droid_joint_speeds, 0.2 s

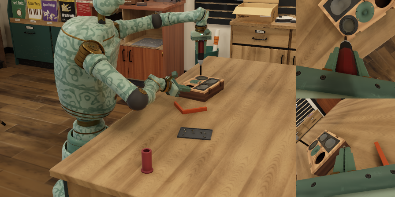R joints 72 33 -92 120 7 -65 -63, 533 6 101, 78 53 -33, 44 -84 -30, 2. L joints 106 47 -82 76 133 -125 -8, 597 342 204, 0 1 -100, -98 -18 -1, 31. Torso joints 228. Base. Camera 593 -1972 855, -12 92 -38, 99 12 -3

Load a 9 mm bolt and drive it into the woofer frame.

[0.25, -0.19, -0.44, -0.10, -0.50, -0.09, -0.57, 1.00, 0.00, 0.00, 0.00, 0.00, 0.00, 0.00, 0.00, 0.83, 0.002, 0.000, 0.000, 0.00]
